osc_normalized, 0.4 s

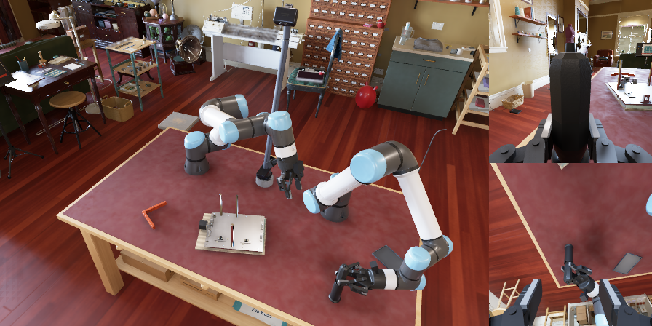R 462 282 430, 10 32 -94, -97 26 -1, 60. L 540 540 141, 40 -92 -1, -92 -40 0, 32. Camera 1371 488 1252, -72 -33 -61, -42 91 2

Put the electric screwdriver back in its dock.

[0.000, 0.000, 0.000, 0.000, 0.000, 0.000, -0.41, 0.000, 0.001, -0.003, 0.000, 0.000, 0.000, -0.37]
